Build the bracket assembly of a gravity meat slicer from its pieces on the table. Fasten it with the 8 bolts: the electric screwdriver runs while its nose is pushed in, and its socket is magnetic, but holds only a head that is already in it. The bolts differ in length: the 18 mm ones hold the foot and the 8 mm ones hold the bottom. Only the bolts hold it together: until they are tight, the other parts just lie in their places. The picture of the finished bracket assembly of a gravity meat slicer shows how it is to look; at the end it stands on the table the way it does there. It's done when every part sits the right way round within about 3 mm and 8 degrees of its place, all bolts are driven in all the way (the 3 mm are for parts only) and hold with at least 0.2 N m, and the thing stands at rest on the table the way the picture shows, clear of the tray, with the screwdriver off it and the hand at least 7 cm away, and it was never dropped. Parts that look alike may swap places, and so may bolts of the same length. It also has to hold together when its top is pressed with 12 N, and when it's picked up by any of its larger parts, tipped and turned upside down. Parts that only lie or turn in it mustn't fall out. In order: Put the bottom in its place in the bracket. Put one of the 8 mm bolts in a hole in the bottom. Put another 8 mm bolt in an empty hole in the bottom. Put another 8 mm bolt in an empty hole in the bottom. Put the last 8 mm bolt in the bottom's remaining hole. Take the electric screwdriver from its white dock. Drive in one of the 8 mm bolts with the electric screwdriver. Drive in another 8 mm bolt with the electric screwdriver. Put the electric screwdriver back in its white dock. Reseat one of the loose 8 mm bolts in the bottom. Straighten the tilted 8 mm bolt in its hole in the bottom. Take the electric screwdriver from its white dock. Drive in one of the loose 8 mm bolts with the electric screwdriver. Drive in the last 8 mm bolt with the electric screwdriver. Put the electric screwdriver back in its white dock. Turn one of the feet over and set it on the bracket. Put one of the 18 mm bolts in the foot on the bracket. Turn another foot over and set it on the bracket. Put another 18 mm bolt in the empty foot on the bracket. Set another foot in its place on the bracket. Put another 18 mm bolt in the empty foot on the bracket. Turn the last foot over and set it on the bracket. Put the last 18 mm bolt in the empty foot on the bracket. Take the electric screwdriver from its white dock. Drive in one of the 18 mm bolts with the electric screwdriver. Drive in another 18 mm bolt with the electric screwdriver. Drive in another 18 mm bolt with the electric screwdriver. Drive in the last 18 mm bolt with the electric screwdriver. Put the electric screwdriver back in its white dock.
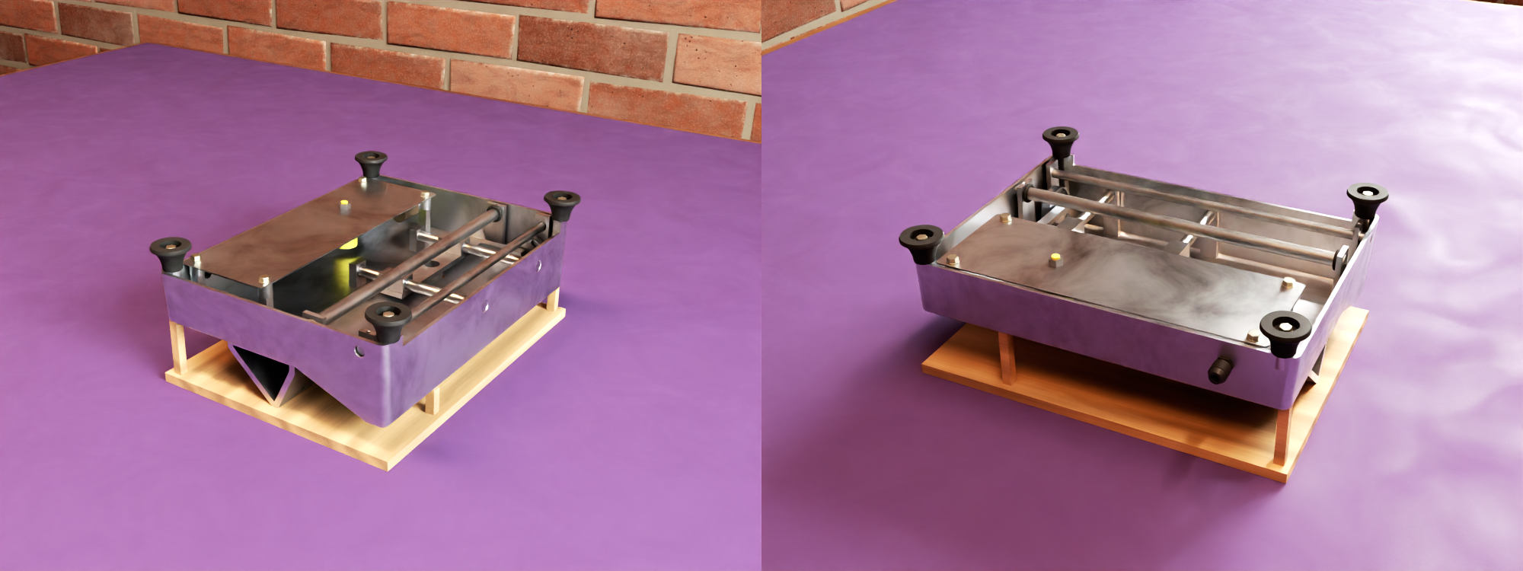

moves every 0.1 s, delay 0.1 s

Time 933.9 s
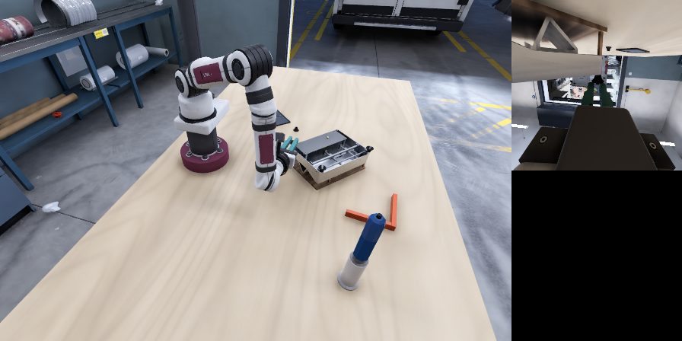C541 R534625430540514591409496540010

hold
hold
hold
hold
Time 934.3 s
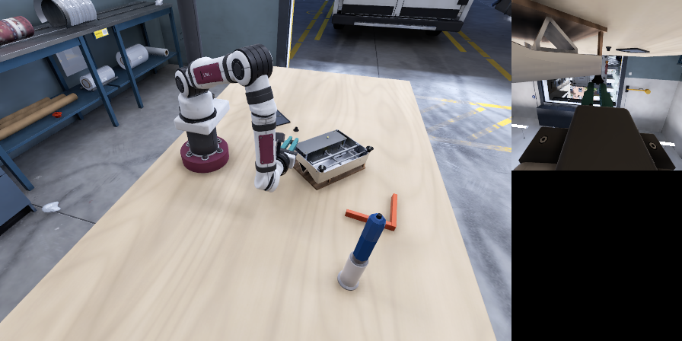C541 R534625430540514591409496540010

hold
hold
hold
hold
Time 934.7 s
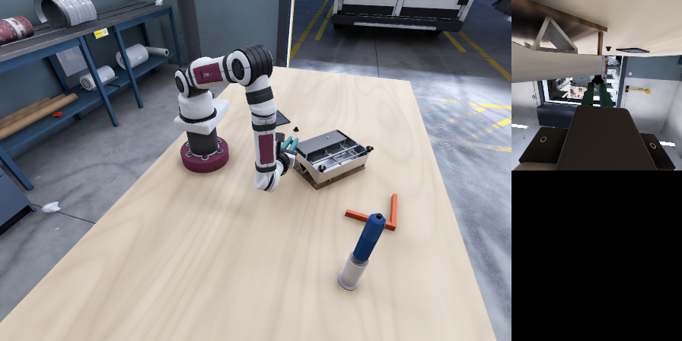C541 R534625430540514591409496540010

hold
hold
hold
hold
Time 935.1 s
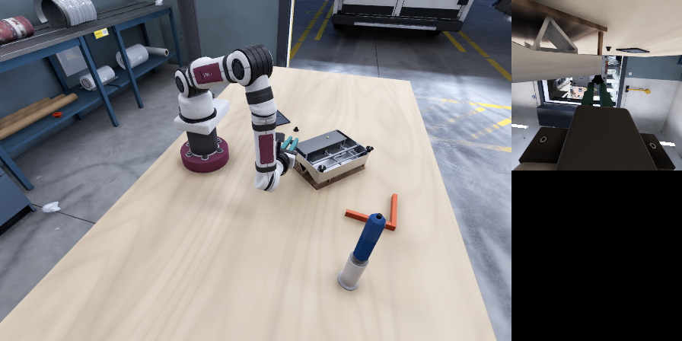C541 R534625430540514591409496540010

hold
hold
hold
hold
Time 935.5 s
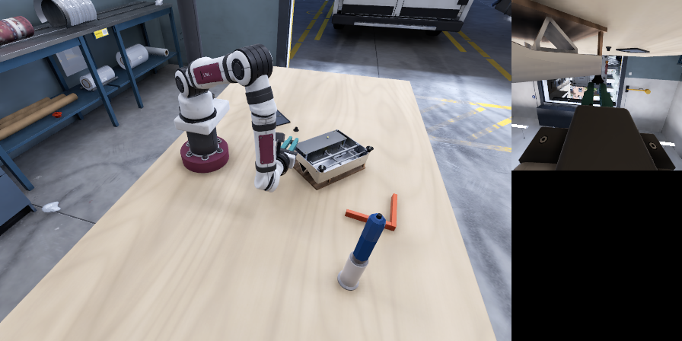C541 R534625430540514591409496540010

hold
hold
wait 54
R500499500
R499498500
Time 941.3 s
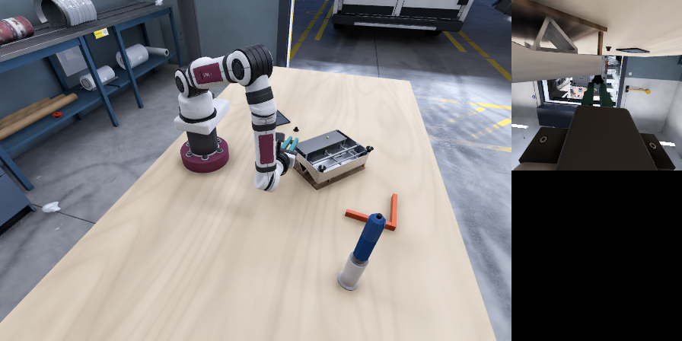C541 R534625430540514591409496540010

R499496501
R500493501
R500489500
R500485499
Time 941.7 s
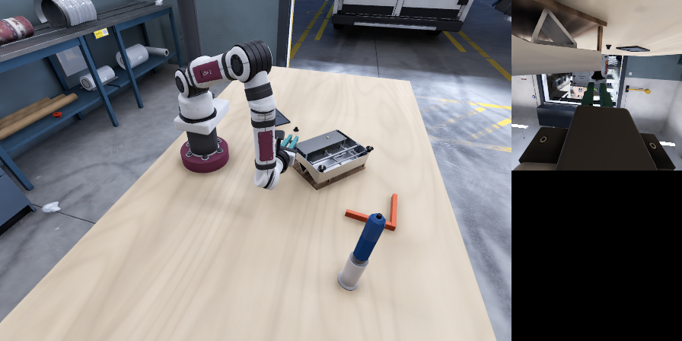C541 R534623430540514591409496541010

R501484502498500501526
R502486506494500502500
R503491511489499504500
R504499516484499506500
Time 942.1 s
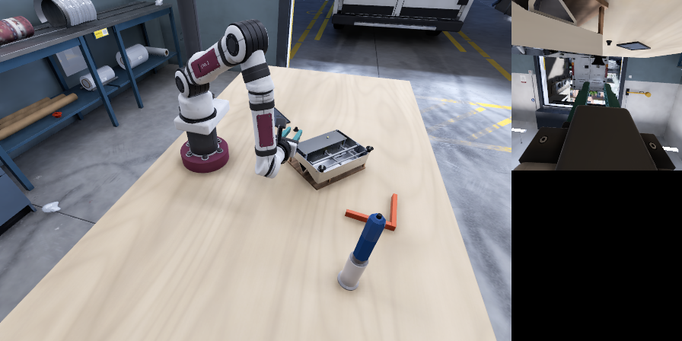C541 R534617432539521589409496541034

R504505518482499506500
R503507518482499506500
R503507518482499507500
R503507518481499507500
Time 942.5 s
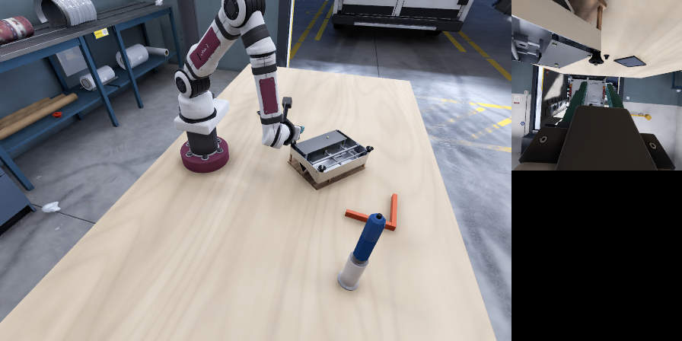C541 R536619439535546581409498540036

R503507517481499507500
R502507517481499507500
R502506517481499507500
R502506516481499507500
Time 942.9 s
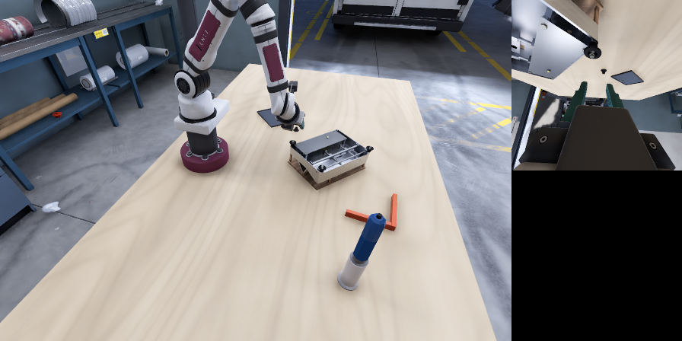C541 R537622446528571565408500539036

R502506515482499507500
R503505515482499507500
R503505514482499507500
R503505514481499506500
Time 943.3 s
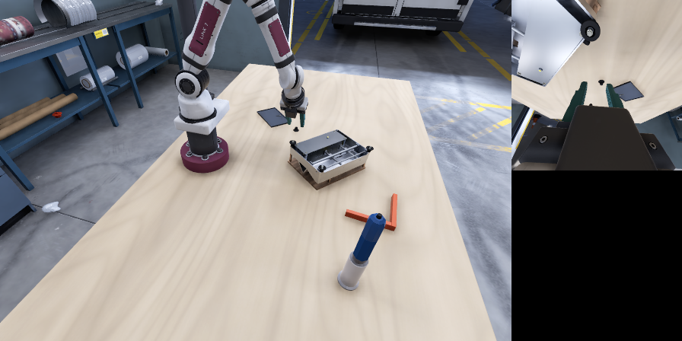C541 R539625453517590541407501537036

R503506515481499506500
R503505515482499507500
R503504514482500507500
R502503514482500507500
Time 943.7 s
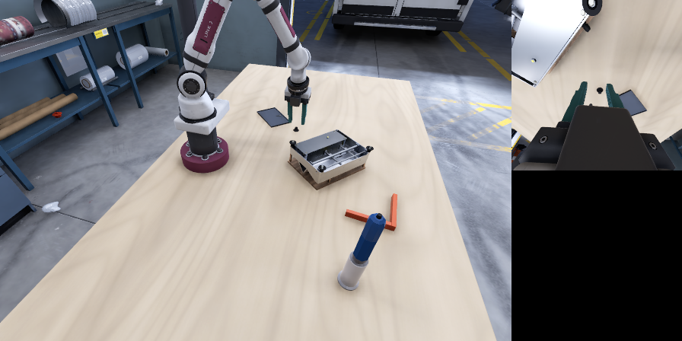C541 R540627459509598518406502535036

R503502514482500506500
R504503515481499506500
R504503515481499506500
R502502514481500506500
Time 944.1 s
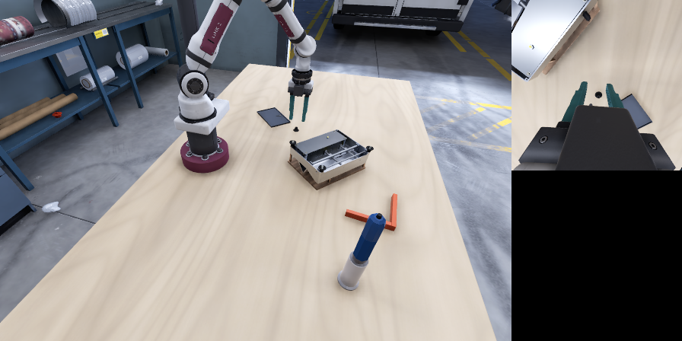C541 R541628466499599488406503533036

R502501513482500507500
R503501514482499507500
R504501515482499507500
R503501515482499507500
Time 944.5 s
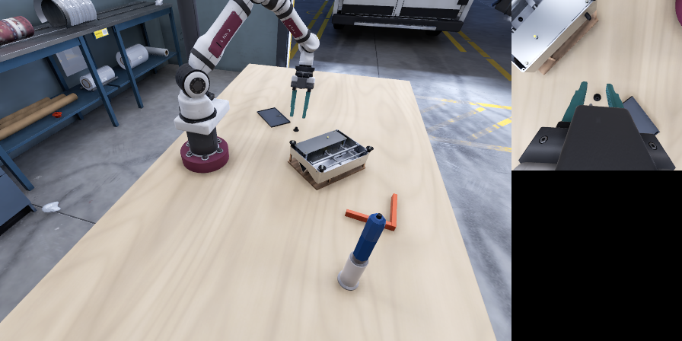C541 R542628471490593465405502532036

R502501515482499507500
R503501516482498506500
R503501514484499506500
R501501511487499505500
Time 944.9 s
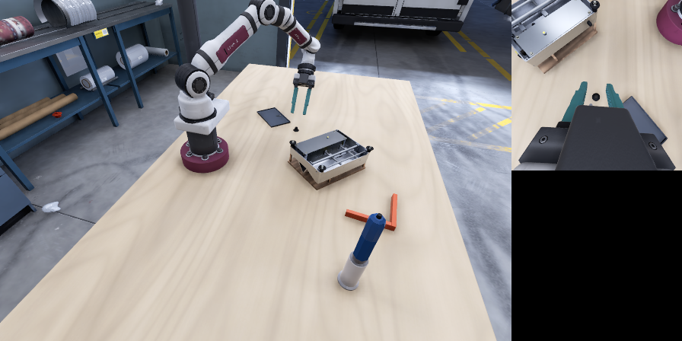C541 R544628478483579441405502530036

R500501507491499503500
R500501505494499502500
R501502503496500502500
R500504502
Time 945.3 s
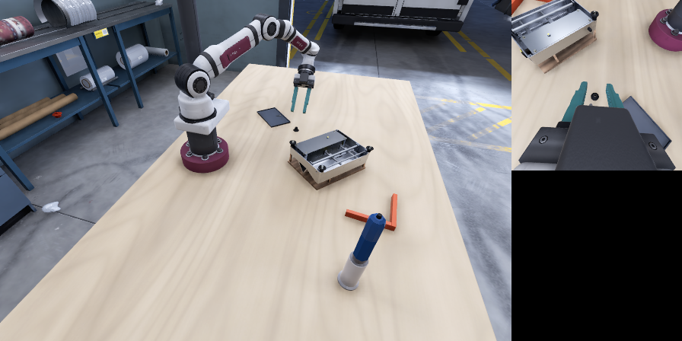C541 R544629481480570432404501529036

R500505501499500501500
R500504501
R500504501
R500504500
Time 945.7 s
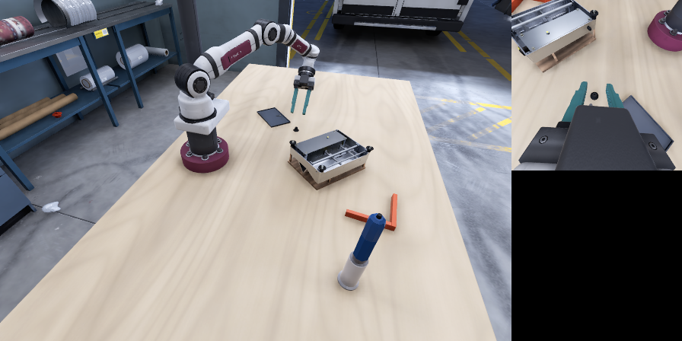C541 R544631481479569431404500529036

R500503500
hold
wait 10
R500504499
R500509498
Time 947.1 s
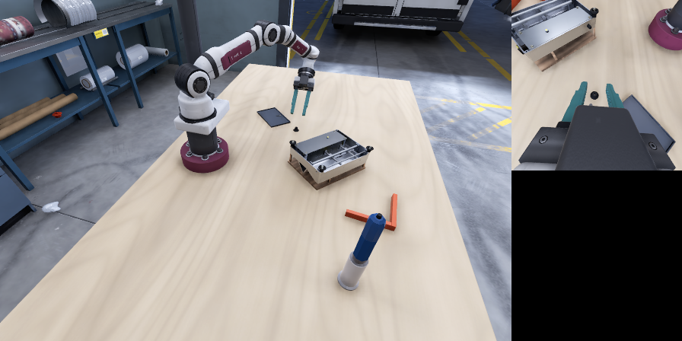C541 R544632481479569431404500529036

R500515498
R501520498500500499494
R501522498
R500521497500500500500
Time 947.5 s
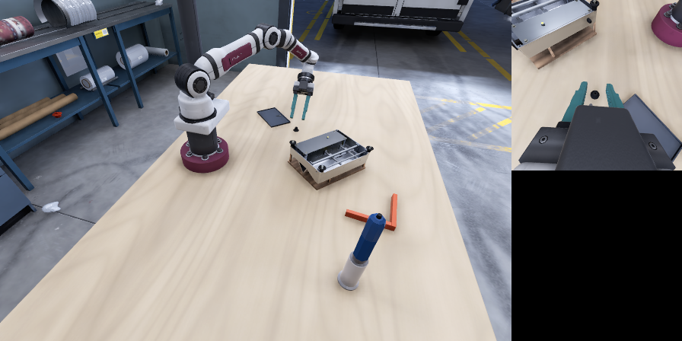C541 R544637480479569431404501529035

R500517498
R500513499
R500509500
R500506500
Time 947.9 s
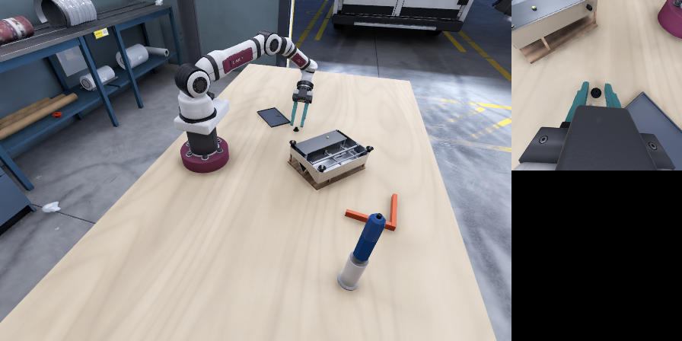C541 R544645480479569430404501529030

R500504500500500500503
R500502501
R499502501
R499502500500500500496
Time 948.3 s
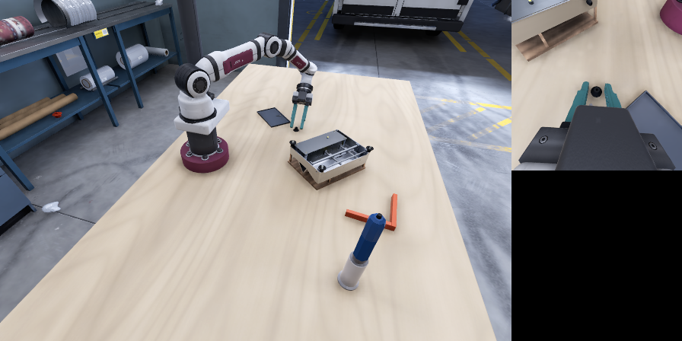C541 R544647480479569430404501529033

hold
hold
hold
R501500500
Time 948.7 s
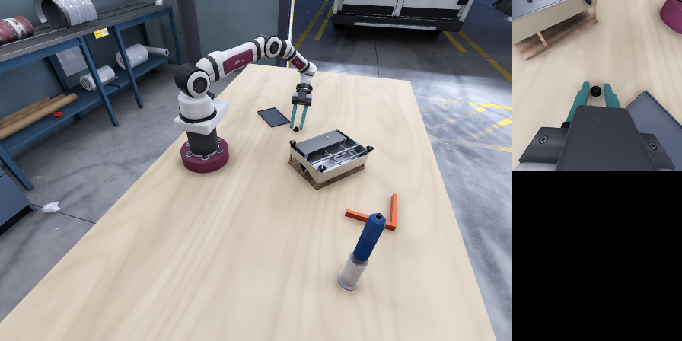C541 R543647480479569430404501529029

hold
hold
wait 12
R499500499500500500494
hold
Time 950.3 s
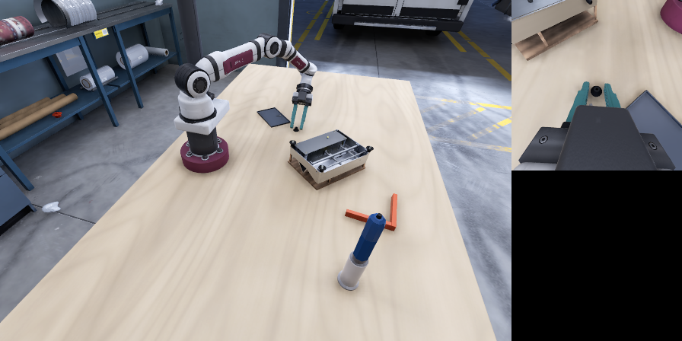C541 R544647480479569430404501529029

hold
R500499500500500500494
hold
R500500500500500500494
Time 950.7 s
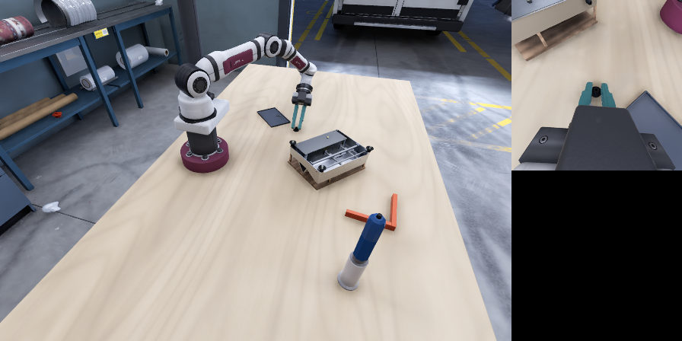C541 R543647479479569430404501529017

hold
R501500500501500500495
hold
hold
